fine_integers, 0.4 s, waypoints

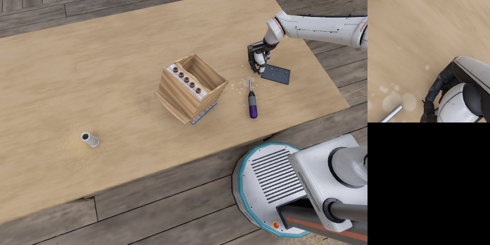R 624 132 26, -50 -12 -86, 87 -11 -49, 0, tips 24 58 154, 27 74 156, 10 62 96, -14 58 86, -31 57 78. Base. Camera 198 706 838, 32 -14 -94, -32 -95 3
62440,13176,2579,-20545,-19005,6714,0,2430,5828,15424,2669,7429,15613,954,6200,9579,-1391,5828,8603,-3066,5731,7753,0,0,0

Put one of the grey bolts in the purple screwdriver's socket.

62792,14586,2262,-15100,-23014,6733,0,2449,6206,15225,2680,7192,15499,948,6210,9606,-1402,5840,8625,-3015,5729,7745,0,-3,0
